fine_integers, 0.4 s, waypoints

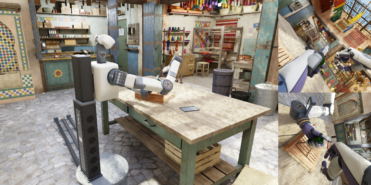R 659 -140 243, 47 17 -86, -34 94 0, 1, tips 17 35 106, 18 59 108, 6 43 74, -10 40 66, -21 39 60. L 629 -118 203, 71 -66 24, -64 -75 -19, 0, tips 68 -94 79, 21 -44 86, 5 -35 77, -11 -31 72, -28 -42 76. Base. Camera -670 -1299 609, 62 73 -28, 76 -64 -1
65898,-13983,24260,-4589,25799,1201,149,1742,3466,10624,1821,5921,10759,626,4310,7361,-956,4002,6570,-2144,3945,5964,62929,-11789,20344,15216,-7874,20988,0,6761,-9415,7913,2138,-4401,8649,499,-3483,7696,-1075,-3147,7211,-2834,-4249,7637,0,0,0

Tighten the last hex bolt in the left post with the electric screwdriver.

65864,-13976,24289,-4589,25796,1202,128,1746,3539,10628,1810,5910,10748,623,4318,7380,-959,4001,6579,-2140,3945,5973,62924,-11851,19595,15261,-7909,20955,0,6401,-9504,8023,2135,-4285,8242,488,-3641,7173,-1088,-3269,6748,-2840,-4218,7455,5,-4,-3
